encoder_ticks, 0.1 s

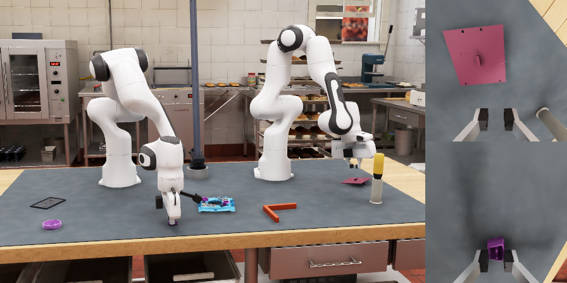R joints 0 37 18 121 -25 26 -57, 591 -164 22, 0 0 -100, 100 7 0, 19. L joints -11 3 -37 165 45 3 32, 253 665 96, 13 12 -98, 81 56 17, 20. Camera 2123 -259 612, -97 15 -20, 15 99 0
2048,2466,2255,3419,1768,2344,1398,19,1919,2080,1632,3928,2563,2086,2412,20

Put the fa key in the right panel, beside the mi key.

2048,2466,2255,3419,1768,2345,1397,0,1814,2125,1693,3892,2764,2105,2231,20
